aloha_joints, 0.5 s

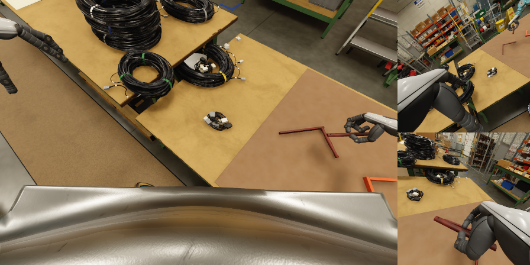R joints 2 52 11 64 87 -67 -29, 374 -525 988, -12 41 -90, 99 4 -11, 2, tips 18 34 106, 19 57 108, 7 45 63. L joints 19 63 14 116 91 -94 -5, 370 361 1268, -8 -12 -99, -82 58 0, 96, tips 15 12 123, 21 -106 124, 4 -106 125. Torso joints 504. Base. Camera 85 2 1541, 46 1 -89, 2 -100 0
[0.323, 1.095, 0.241, 2.023, 1.584, -1.636, -0.088, 1.00, 0.015, 0.012, 0.123, 0.021, -0.106, 0.124, 0.004, -0.106, 0.125, 0.030, 0.900, 0.195, 1.123, 1.515, -1.173, -0.513, 0.02, 0.018, 0.034, 0.106, 0.019, 0.057, 0.108, 0.007, 0.045, 0.063, 0.504, 0.000, 0.000, 0.000]

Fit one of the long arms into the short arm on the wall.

[0.319, 1.094, 0.246, 2.022, 1.583, -1.637, -0.091, 1.00, 0.015, 0.012, 0.123, 0.021, -0.106, 0.124, 0.004, -0.106, 0.125, 0.026, 0.900, 0.197, 1.129, 1.515, -1.172, -0.510, 0.00, 0.018, 0.037, 0.104, 0.019, 0.053, 0.106, 0.007, 0.044, 0.063, 0.504, -0.080, -0.110, -0.127]
